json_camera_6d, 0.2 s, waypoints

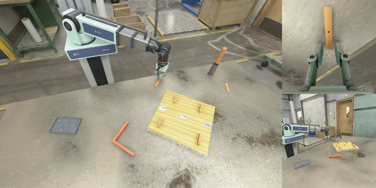R 143 -118 941, 1 64 77, -87 -37 32, 26. Base. Camera 670, -1 -64 -77
{"arm": {"position": [0.143, -0.118, 0.941], "rotation": [-0.488, 0.675, -0.554, -0.873, -0.371, 0.317], "gripper": 0.026}, "base": [0.000, 0.000, 0.000]}

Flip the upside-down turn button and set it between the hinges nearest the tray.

{"arm": {"position": [0.141, -0.117, 0.939], "rotation": [-0.488, 0.674, -0.555, -0.873, -0.371, 0.317], "gripper": 0.026}, "base": [0.000, 0.000, 0.000]}
